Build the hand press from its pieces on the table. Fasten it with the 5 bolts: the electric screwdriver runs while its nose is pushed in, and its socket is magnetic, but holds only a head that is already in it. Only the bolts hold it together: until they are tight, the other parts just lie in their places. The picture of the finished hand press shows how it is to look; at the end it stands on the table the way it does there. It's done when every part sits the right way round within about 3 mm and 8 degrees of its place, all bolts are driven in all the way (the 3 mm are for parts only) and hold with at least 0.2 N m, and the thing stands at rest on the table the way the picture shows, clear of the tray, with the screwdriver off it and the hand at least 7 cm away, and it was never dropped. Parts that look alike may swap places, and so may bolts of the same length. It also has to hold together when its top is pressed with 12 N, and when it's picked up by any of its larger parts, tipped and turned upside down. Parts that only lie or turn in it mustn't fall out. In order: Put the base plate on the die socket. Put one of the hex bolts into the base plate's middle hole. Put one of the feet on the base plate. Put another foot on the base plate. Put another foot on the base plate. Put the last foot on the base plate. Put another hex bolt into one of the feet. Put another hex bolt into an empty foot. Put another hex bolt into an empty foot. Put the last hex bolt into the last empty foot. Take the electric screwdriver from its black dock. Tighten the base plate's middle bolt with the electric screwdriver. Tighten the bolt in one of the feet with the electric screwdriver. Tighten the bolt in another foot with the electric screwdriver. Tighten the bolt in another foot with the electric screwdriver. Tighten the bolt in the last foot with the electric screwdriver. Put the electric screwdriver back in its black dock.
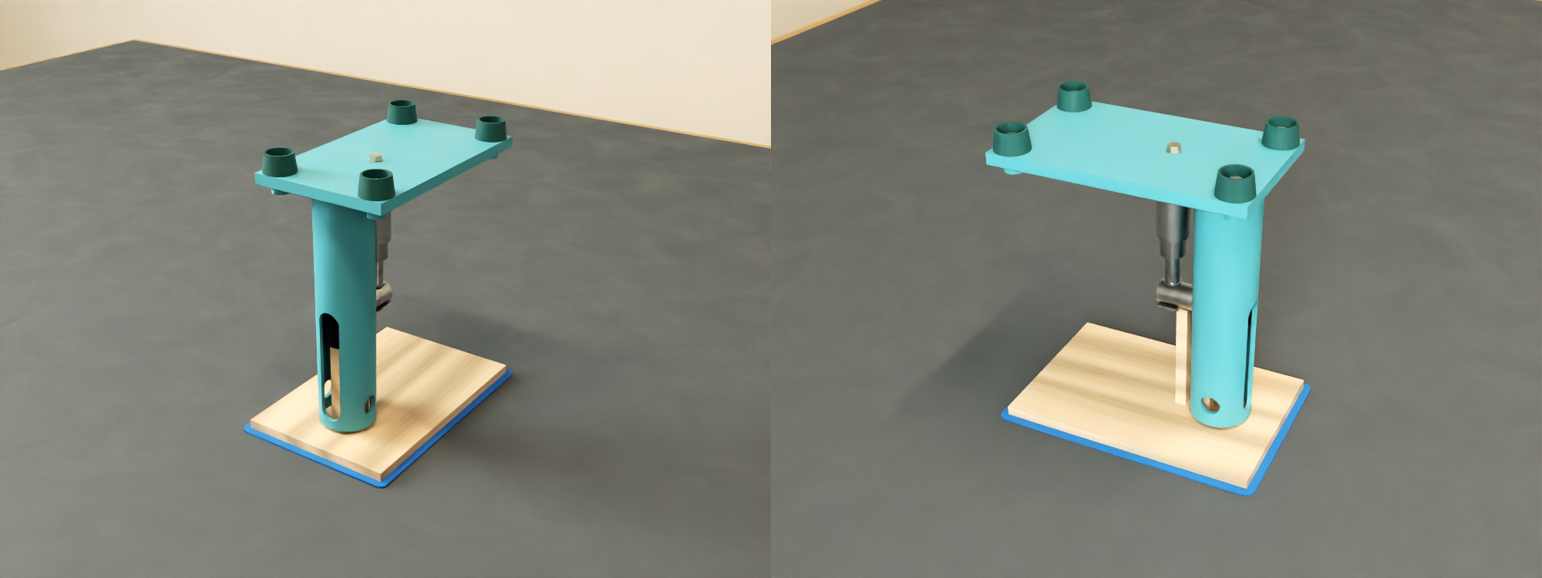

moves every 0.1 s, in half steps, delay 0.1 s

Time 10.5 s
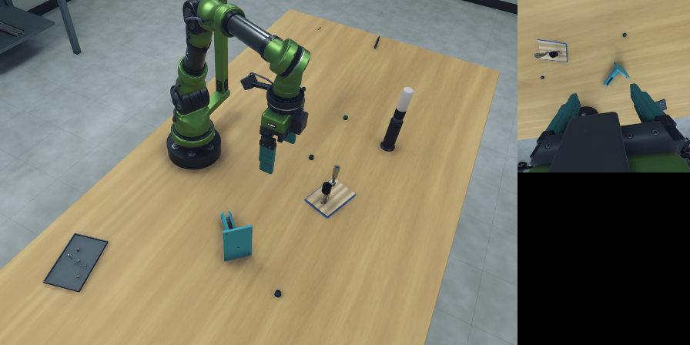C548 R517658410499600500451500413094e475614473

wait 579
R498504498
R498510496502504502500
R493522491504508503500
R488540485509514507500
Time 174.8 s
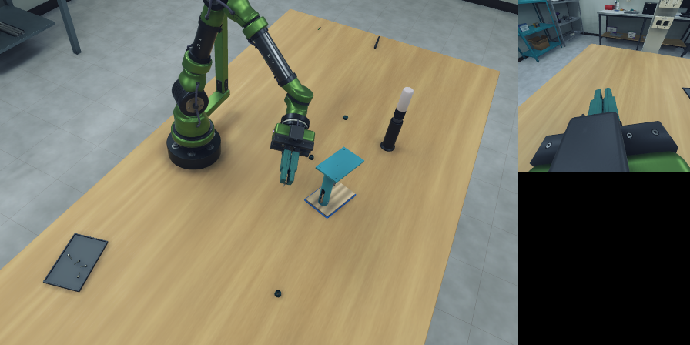C548 R529681414488532406401484507006e485614501

R581516571489484491500
R575518571489484489500e532516516
R574520576491482489500
R574520576491482491500e531518520
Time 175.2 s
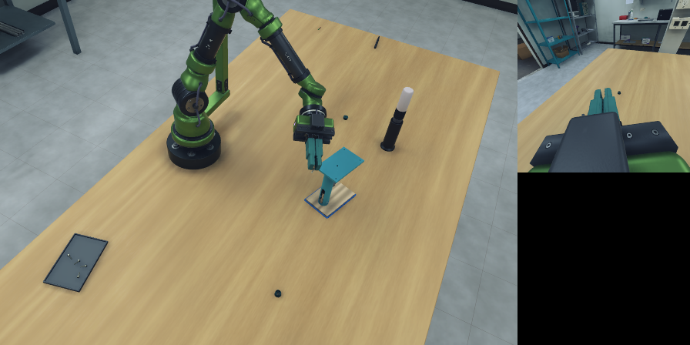C548 R546684429501524403400492497006e493618506

R574520576491482491500
R567520570493482491500e533524524
R551530554495486493500
R530540533497492494500
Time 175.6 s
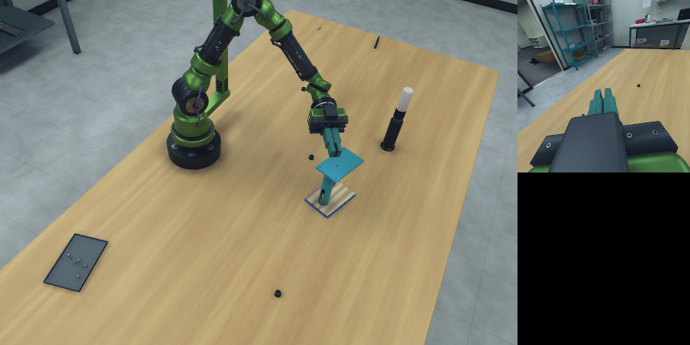C548 R561689445516518403401498483006e500623511

R514538514498496498500
R505528505
R500516500
hold
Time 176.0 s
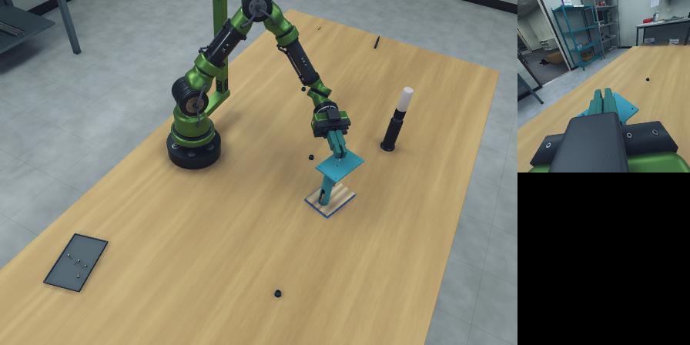C548 R563696448519516403402499481006e505627513

hold
hold
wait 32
R500502500500500498500
R498504500498500496500
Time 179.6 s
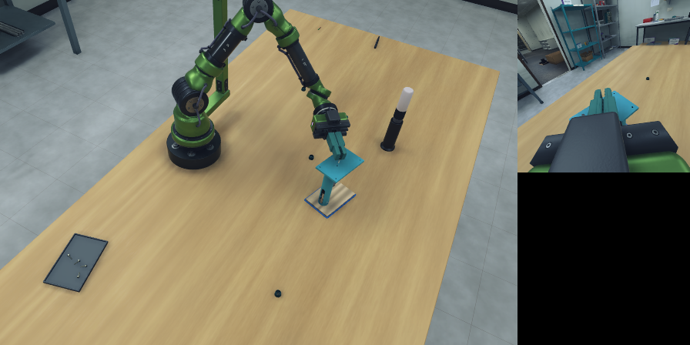C548 R563697448518516403402500481006e505627513

R498508500498500496500
R498512500495500495500
R498512500495500495500
R498508500497500494500
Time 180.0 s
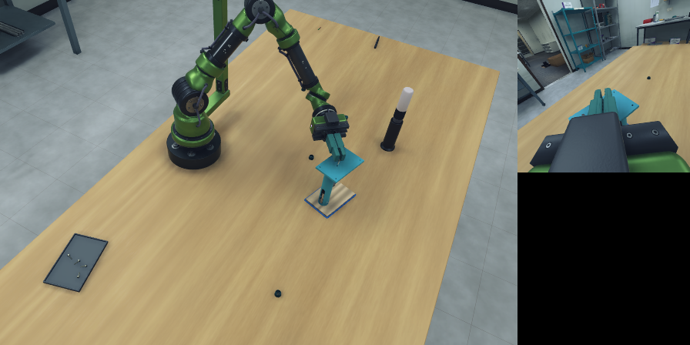C548 R563699448519513403402503481006e507629515

R498504500
hold
hold
hold
hold
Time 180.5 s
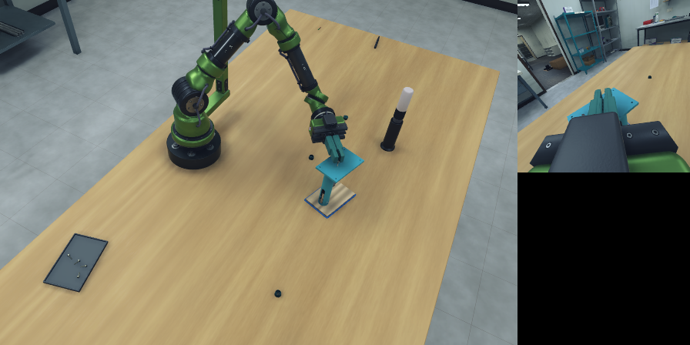C548 R563699448519512403402505481006e507629515

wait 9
R500502500
R500506500
R500510500
R500510498
R500506498
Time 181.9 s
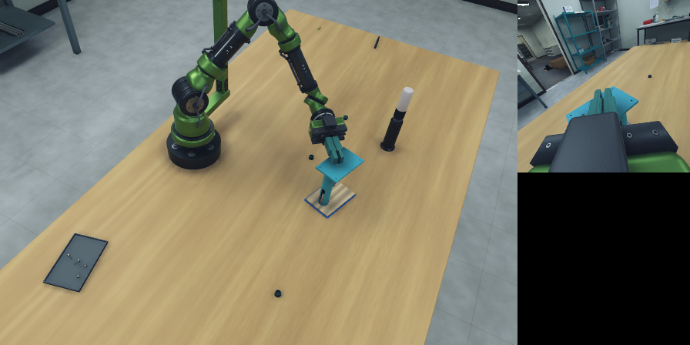C548 R563701448519512403402505481006e508630515

hold
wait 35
R500500500500500500514
R500500500500500500508
hold
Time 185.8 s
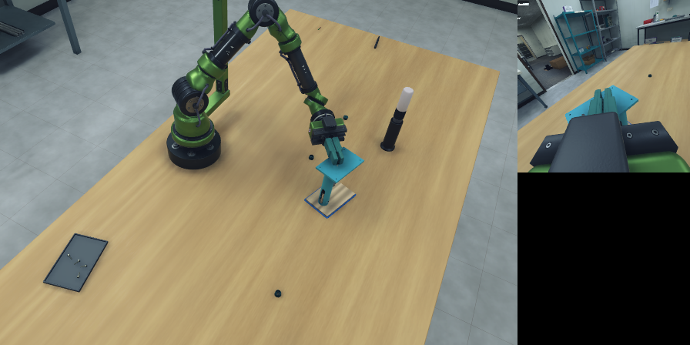C548 R563701448519512403402505481006e508630515

hold
R500500500
hold
hold
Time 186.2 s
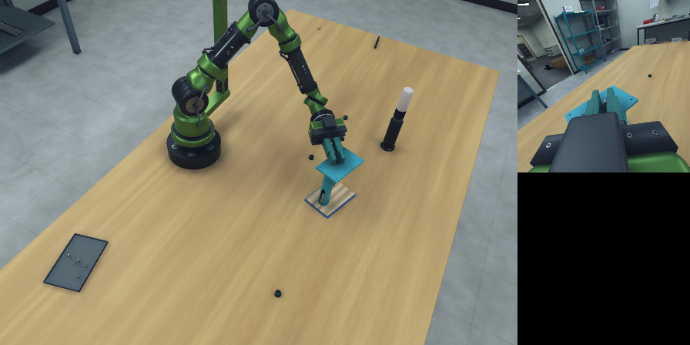C548 R563701448519512403402505481014e508630515

hold
hold
hold
hold
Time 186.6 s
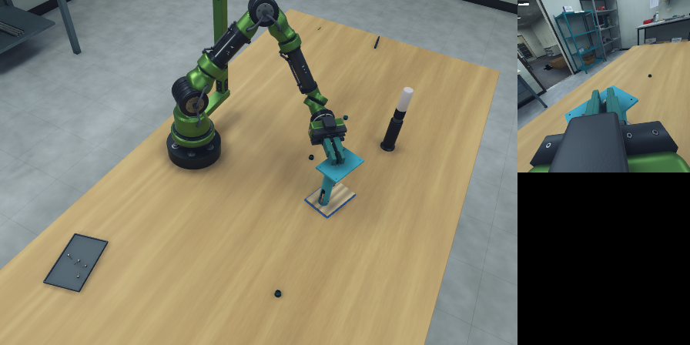C548 R563701448519512403402505481014e508630515

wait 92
R500494500
R502486500500500500516
R505476511504500502500e482482486
R510468529510502501500e473472477
R514476553518502502500
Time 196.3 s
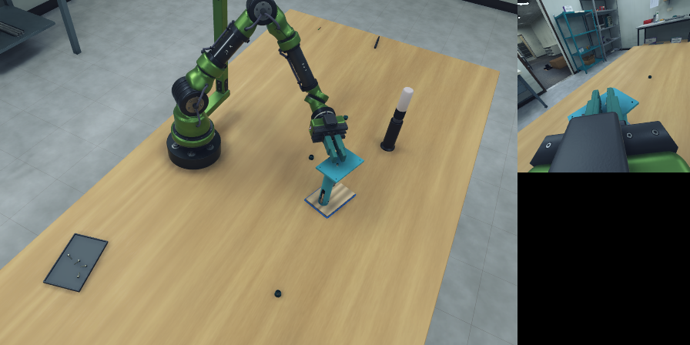C548 R563698450519514403402505481014e505627513

R521490574529502505500
R527500591535504504500
R530504597535504504500
R528504599535504506500
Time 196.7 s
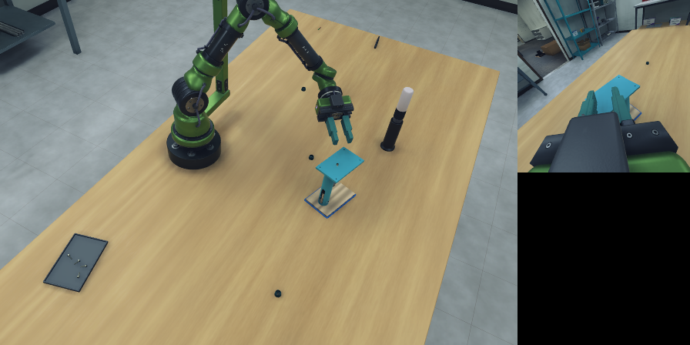C548 R568695467516535408401506485030e501624513

R526506598537504506500
R526508596537504504500
R526508596537504504500
R526512598537502506500
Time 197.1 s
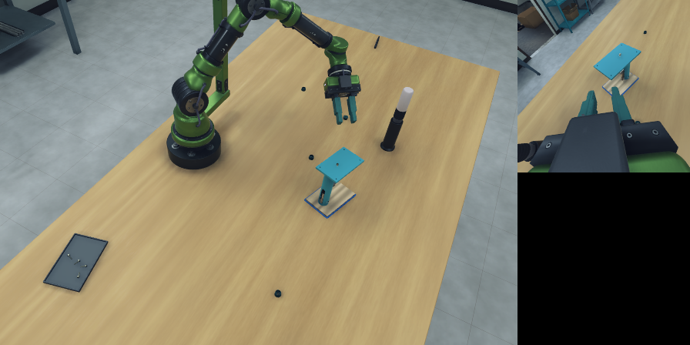C548 R574697488512559420401505490030e502625514

R528516599537502506500
R528524597535504504500
R527536593535504504500
R525548590533504504500
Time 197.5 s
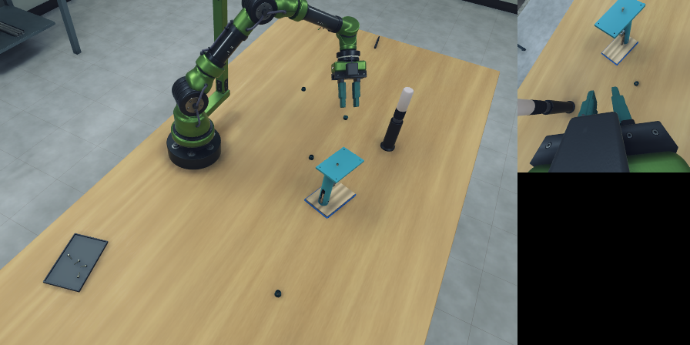C548 R579701510507579439400504494030e509631516

R524556586531502504500
R522564582529502503500
R519570576527502503500
R519574570527502503500
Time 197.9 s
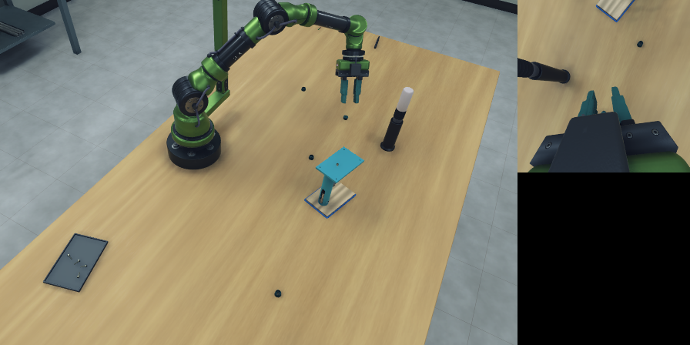C548 R584714528503591458400501496030e517640519

R520576564524504501500
R518572552518502500500
R513566537514502500500
R509552521
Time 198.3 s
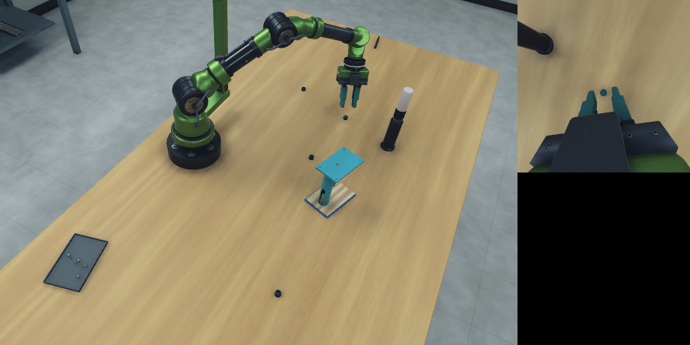C548 R588729541501596473400500498030e523651521

R505534505504500500500
R500518502
hold
R500502500
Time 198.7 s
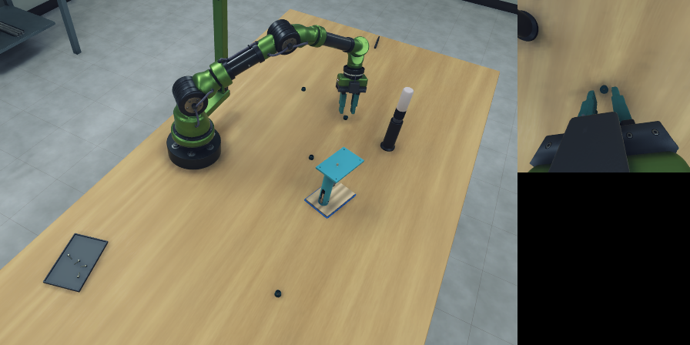C548 R588736543500597476400500498030e524653521

hold
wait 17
R500502500
R500510502
R500518502
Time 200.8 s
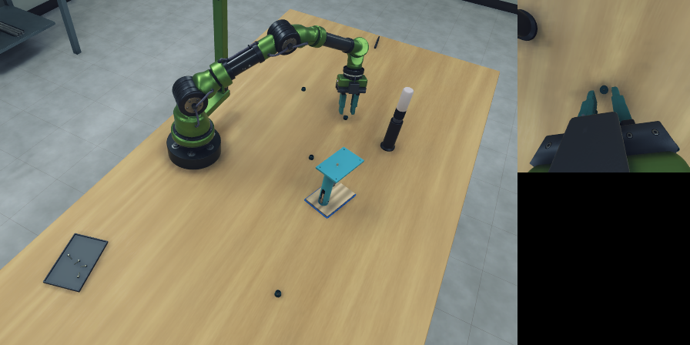C548 R588737543500597476400500498030e524654522

R500522502
R500520500
hold
hold
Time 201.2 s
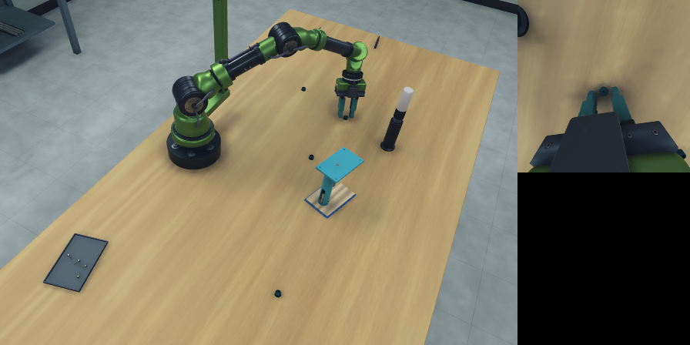C548 R588740543500597476400500498030e525655522

hold
R500500500500500500497
R500500500500500500496
R500500500500500500508
R500500500500500500497
hold
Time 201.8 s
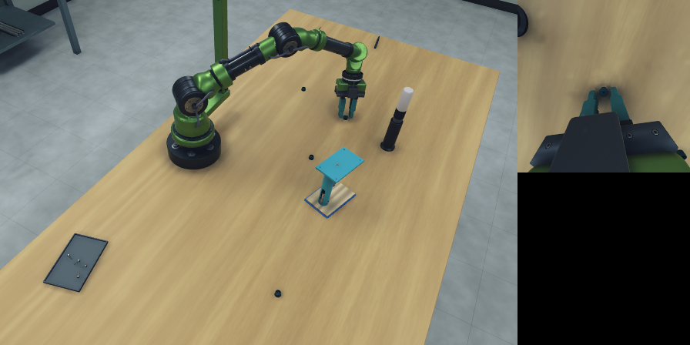C548 R589740543500597476400500498026e525655522

hold
R500500500500500500497
hold
R500500500500500500497
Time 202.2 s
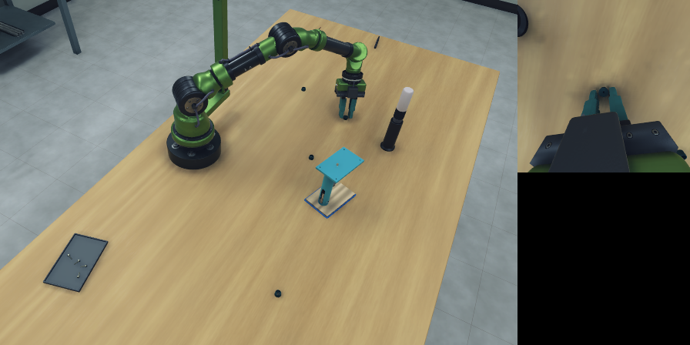C548 R588740543500597476400500498022e525655522

hold
R500500500500500500497
hold
R500500500500500500497
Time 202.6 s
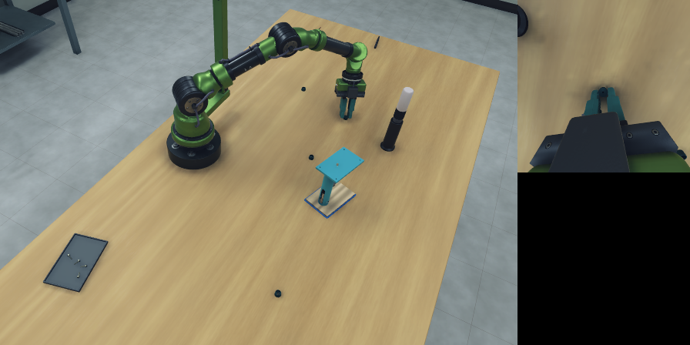C548 R588740543500597476400500498016e525655522

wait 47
R502494500
R502484498
R498466498504498502500
R494448499510496503500
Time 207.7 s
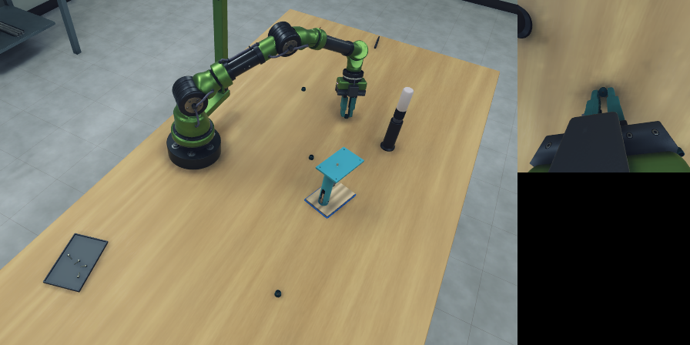C548 R588737543500597477400500498016e524653521

R492428499517496504500
R491414495523494507500
R491406495527492509500
R491402493527490509500
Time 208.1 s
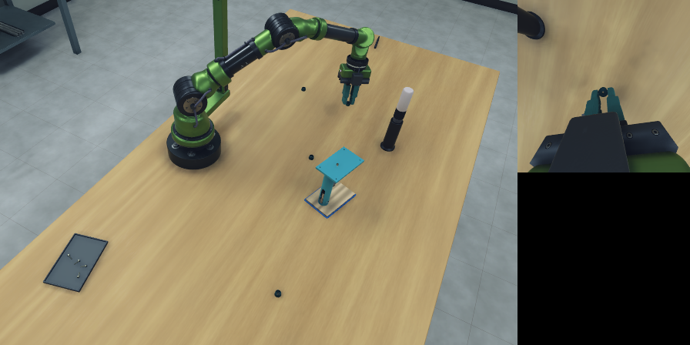C548 R587722542497599490400497494016e522645515

R489406495529490509500
R487416495531490508500
R485430494533490510500
R485444496533490510500
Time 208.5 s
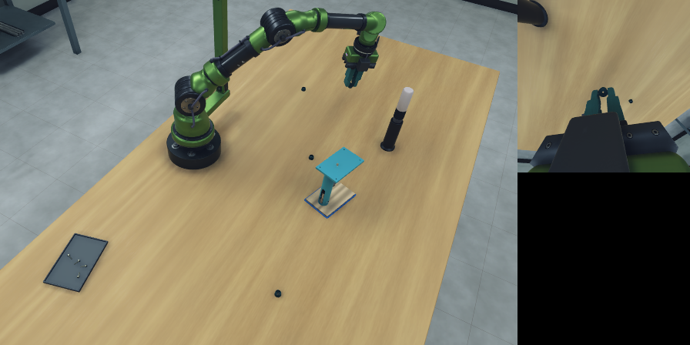C548 R584701541490598515402492484016e518636504

R486460498533490510500
R484474498531490510500
R483484496531490510500
R485494494533488510500
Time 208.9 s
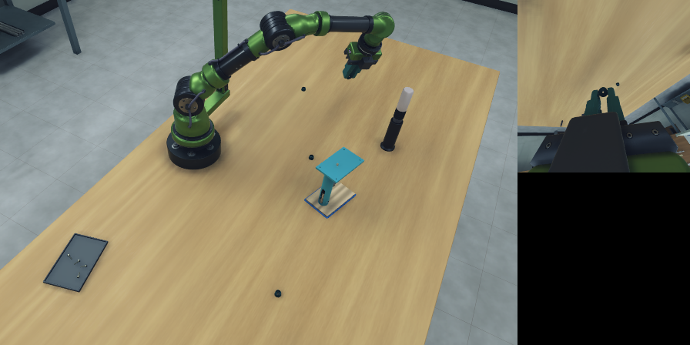C548 R581694541481591538404490474016e517636496

R485506494533488510500e510516452
R485518496533490508500
R487530494533490508500
R485542494533490510500
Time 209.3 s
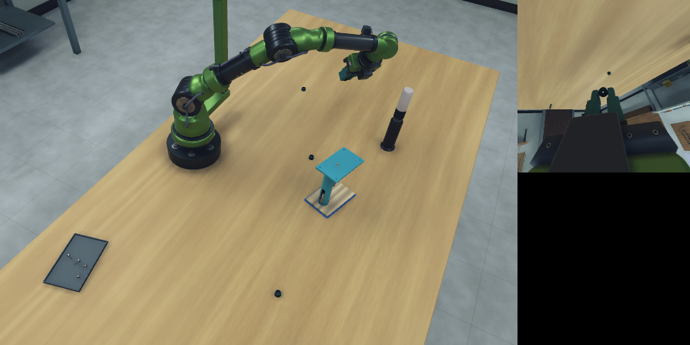C548 R577697539471577557407492464016e520640486

R485560494531490510500
R487574492531490508500
R487584492531490508500
R487590494527492509500
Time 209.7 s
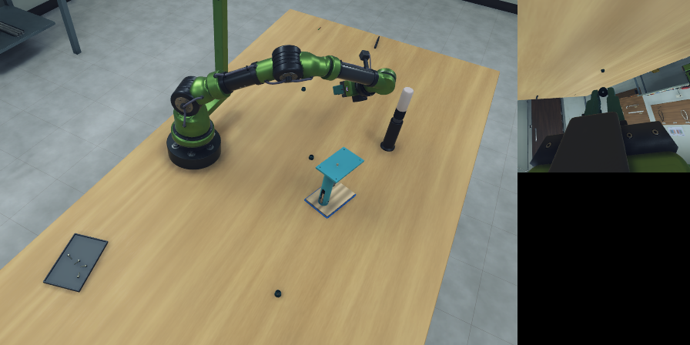C548 R574713538461559571411495455016e526652478

R487590494525492507500
R489586493525492505500
R491574493519494504500
R496560497512496503500
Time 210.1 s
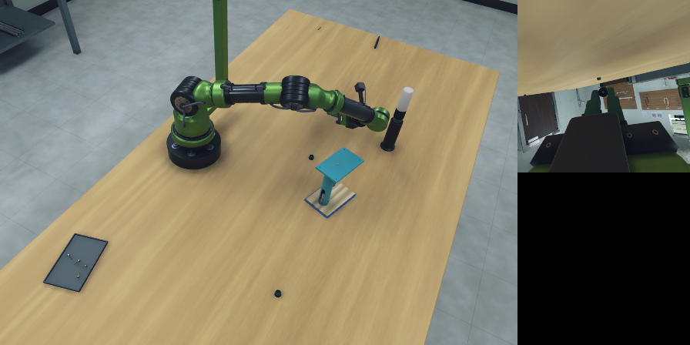C548 R572731536455544578414499450016e532669474

R498540498506498503500
R498526500
R500514500500500500500
hold
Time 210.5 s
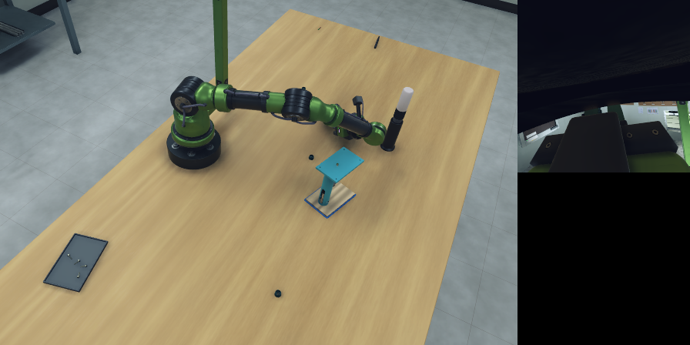C548 R571737536453541578414500449016e533675474

hold
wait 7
R500500500500500500514
hold
hold
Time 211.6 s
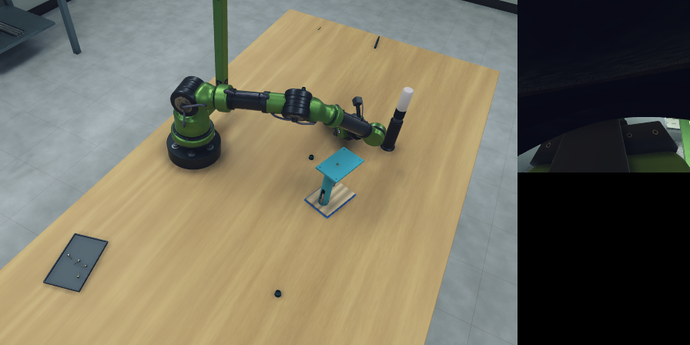C548 R571737536453541578414500449019e533675474

hold
hold
hold
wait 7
R500500500498500498500
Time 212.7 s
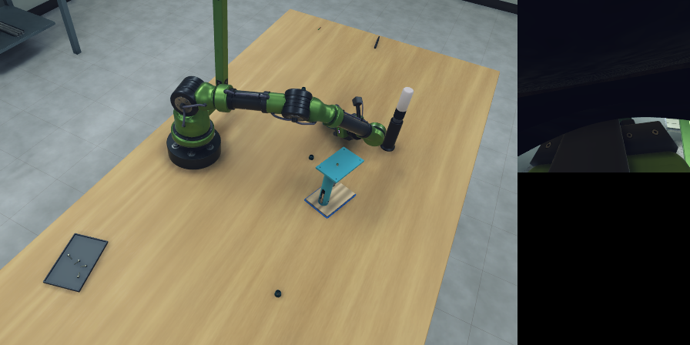C548 R571737536453541578414500449030e533675474

R500500500493500495500
R500498500487500492500
R500498502481500490500
R500498502476500487500
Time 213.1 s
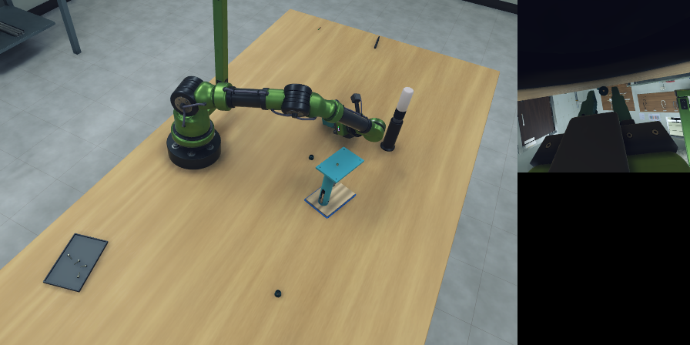C548 R571737536456550574414500449030e532669475

R500500502472500483500e487446510
R498500502470500482500
R498500502470500482500
R500500502470500484500
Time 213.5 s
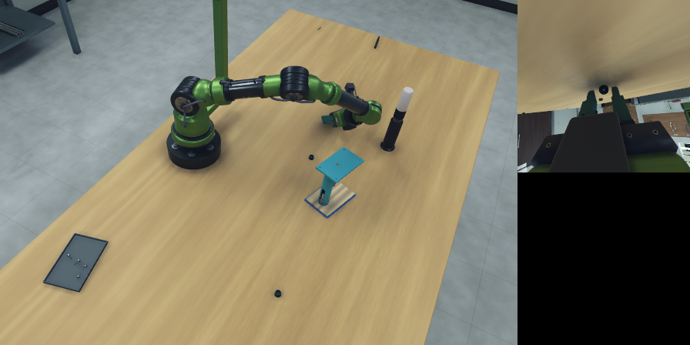C548 R571737537464570561414501449030e529657478

R500502500470500484500
R498502500470500482500
R498502502470500482500
R498502502470500484500
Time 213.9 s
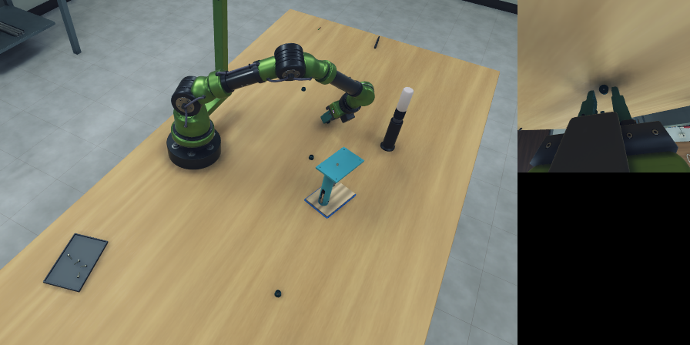C548 R571738537475586543414500449030e525647486

R498502500470500484500
R498500500468500482500
R500500500468500482500
R500500502470500482500
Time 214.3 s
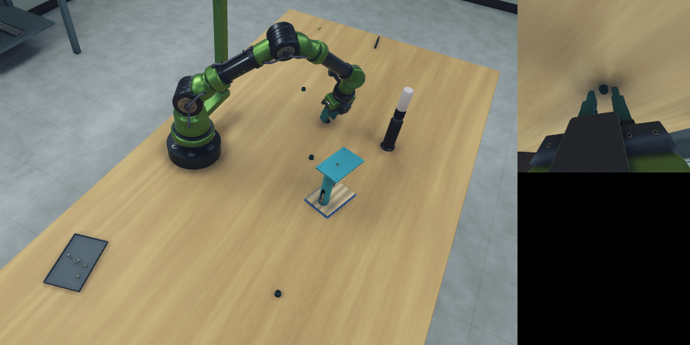C548 R571738537487597522414500449030e520639496

R500500502470500482500
R498500502470500484500
R500500500472500483500
R500498500476500485500
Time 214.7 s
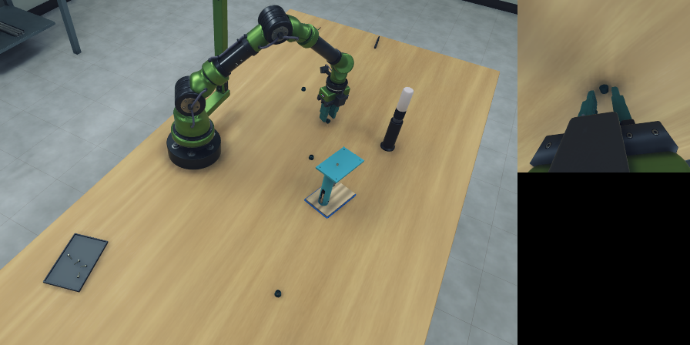C548 R571738538500600500414500448030e515635508

R500498500483500490500
R498500500487500494500
R498500500491500495500
hold
